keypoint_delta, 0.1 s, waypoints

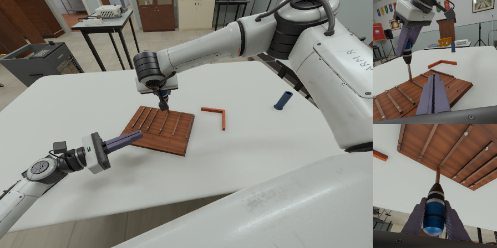R -102 333 461, -6 74 67, -99 7 -15, 37. L -180 387 271, 81 13 57, 58 0 -82, 2. Base. Head -20 50. Camera 492, 0 77 64, 100 0 0

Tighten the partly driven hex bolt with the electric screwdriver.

R494513475494479518513482522 L499500500498501504503501497 B500500500 E501501
